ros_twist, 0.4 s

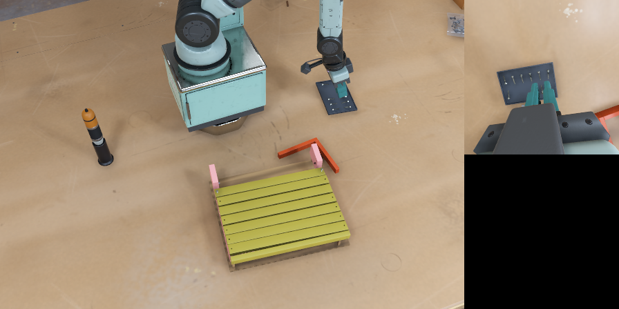R 115 372 65, 5 26 -96, 99 -15 1, 12. Camera 1105 -281 1219, -60 17 -78, 33 94 -5

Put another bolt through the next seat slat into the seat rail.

twist: {linear: {x: -0.008, y: 0.002, z: -0.012}, angular: {x: 0.02, y: 0.00, z: 0.00}}
gripper: {position: 0.012}
